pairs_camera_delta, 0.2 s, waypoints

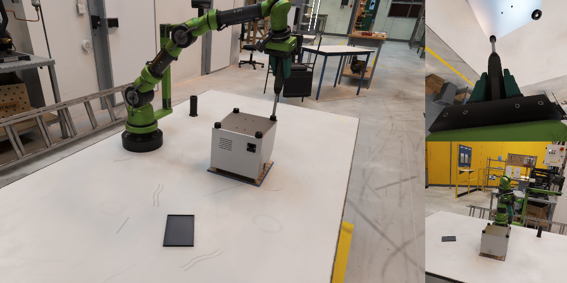R 237 -238 974, 20 73 66, -73 -33 59, 33. Camera 563, 5 -89 -45

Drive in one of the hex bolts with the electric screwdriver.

position x=-1 y=+4 z=+1 rotation rx=-0.5 ry=-0.2 rz=+0.4 grip=-33
